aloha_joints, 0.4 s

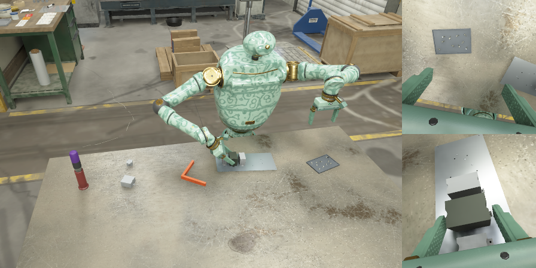R joints 50 70 -59 118 -94 56 -67, 430 -197 43, 9 70 -71, 99 -14 -1, 72. L joints 122 44 -90 99 150 -126 101, 513 216 279, 0 0 -100, 0 -100 0, 110. Torso joints 228. Base. Camera 1585 -605 1090, -79 17 -59, 20 98 1
[2.125, 0.760, -1.564, 1.722, 2.619, -2.198, 1.765, 1.00, 0.876, 1.215, -1.032, 2.057, -1.633, 0.973, -1.174, 0.66, 0.228, 0.000, 0.000, 0.000]

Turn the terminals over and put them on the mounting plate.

[2.124, 0.761, -1.564, 1.722, 2.619, -2.197, 1.765, 1.00, 0.884, 1.218, -1.028, 2.060, -1.632, 0.984, -1.170, 0.66, 0.228, 0.000, 0.000, 0.000]
